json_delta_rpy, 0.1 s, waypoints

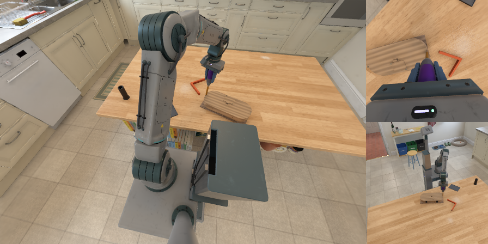R -117 -537 188, -1 -1 -100, 87 -50 0, 34. Base. Head -80 58. Camera -65 82 668, 9 -52 -85, -99 -17 0

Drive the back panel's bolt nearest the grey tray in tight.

{"arm": {"position": {"x": -0.8, "y": 0.3, "z": 1.8}, "rotation": {"roll": -0.1, "pitch": 0.0, "yaw": 0.6}, "grip": 0.22}, "base": {"forward": 0.1, "left": 0.0, "turn_left": 0.0}, "head": {"pan": 0.1, "tilt": 0.0}}
